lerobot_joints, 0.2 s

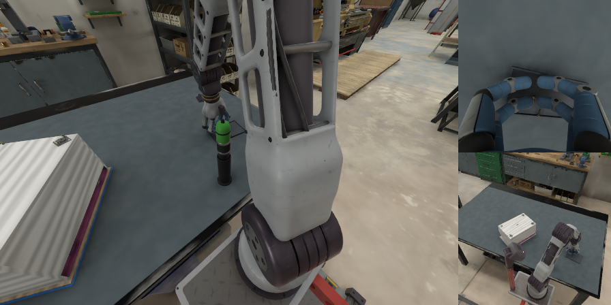R joints 19 21 119 -12 38 71, 762 -182 14, 2 -13 -99, 15 -98 14, 7, tips 18 -11 131, 18 12 130, -18 11 131, -18 -11 131. Torso joints 220. Base. Camera 311 138 433, 53 -45 -72, -65 -76 0
{"j1.pos": 18.8, "j2.pos": 20.7, "j3.pos": 118.8, "j4.pos": -11.5, "j5.pos": 37.6, "j6.pos": 71.2, "grip.pos": 5, "thumb_x.pos": 18.4, "thumb_y.pos": -11.3, "thumb_z.pos": 130.6, "index_x.pos": 18.4, "index_y.pos": 11.6, "index_z.pos": 130.3, "middle_x.pos": -18.4, "middle_y.pos": 11.4, "middle_z.pos": 130.7, "ring_x.pos": -18.4, "ring_y.pos": -11.5, "ring_z.pos": 130.6, "t1.pos": 219.8, "forward.pos": 0.0, "left.pos": 0.0, "turn_left.pos": 0.0}

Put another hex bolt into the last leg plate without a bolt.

{"j1.pos": 18.8, "j2.pos": 21.2, "j3.pos": 119.2, "j4.pos": -11.8, "j5.pos": 36.7, "j6.pos": 72.0, "grip.pos": 5, "thumb_x.pos": 18.4, "thumb_y.pos": -11.3, "thumb_z.pos": 130.6, "index_x.pos": 18.4, "index_y.pos": 11.5, "index_z.pos": 130.4, "middle_x.pos": -18.4, "middle_y.pos": 12.2, "middle_z.pos": 130.9, "ring_x.pos": -18.4, "ring_y.pos": -11.4, "ring_z.pos": 130.7, "t1.pos": 219.8, "forward.pos": 0.0, "left.pos": 0.2, "turn_left.pos": 0.0}
